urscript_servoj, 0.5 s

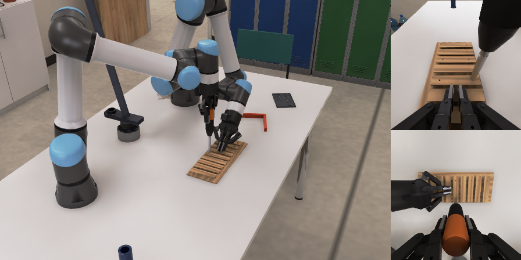R joints 39 9 103 112 90 39, 391 13 197, 2 0 -100, -2 -100 0, 33. L joints 7 23 138 168 40 99, 428 55 40, -1 -77 -64, -100 2 0, 8. Camera 1014 -1300 1013, -40 76 -52, 89 45 -2
servoj([0.6721, 0.1495, 1.8056, 1.9608, 1.5779, 0.6885]) # right
rq_move(157) # right
servoj([0.1203, 0.4027, 2.4152, 2.9393, 0.7027, 1.7278]) # left
rq_move(231) # left

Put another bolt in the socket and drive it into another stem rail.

servoj([0.6731, 0.1521, 1.8145, 1.9753, 1.5797, 0.6893]) # right
rq_move(211) # right
servoj([0.1264, 0.4184, 2.4130, 2.9546, 0.7118, 1.7359]) # left
rq_move(228) # left
